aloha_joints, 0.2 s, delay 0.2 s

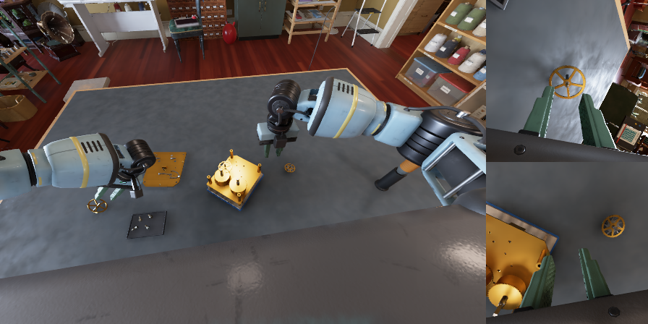R joints 94 35 -82 96 -104 90 61, 505 -166 127, 0 0 -100, -1 -100 0, 30. L joints 102 35 -119 82 -111 104 -106, 464 398 58, -23 75 -62, -21 58 79, 31. Torso joints 449. Camera 160 -11 592, 57 -9 -82, -15 -99 0
[1.783, 0.602, -2.078, 1.440, -1.946, 1.823, -1.858, 0.28, 1.645, 0.609, -1.427, 1.680, -1.823, 1.569, 1.063, 0.27, 0.449]

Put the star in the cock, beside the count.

[1.782, 0.602, -2.078, 1.438, -1.946, 1.822, -1.859, 0.28, 1.621, 0.779, -1.440, 1.710, -1.816, 1.506, 0.933, 0.29, 0.449]
